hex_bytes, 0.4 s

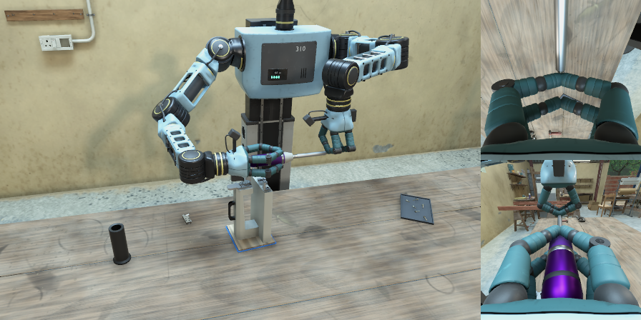R 96 435 846, 98 -1 19, 19 1 -98, 0, tips 19 -6 129, 19 5 131, -19 11 130, -19 -12 131. L 255 443 881, 6 100 1, -21 0 98, 0, tips 19 4 109, 19 -4 109, -19 -6 109, -19 6 109. Base. Camera 709, 0 46 89, 100 0 0

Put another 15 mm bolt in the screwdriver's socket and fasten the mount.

7FF7FB854800800800FFF800800800800800800800800800800800800800800800800800800FFF8007E77ED80081C7E680081C7E58007E47E5800800800
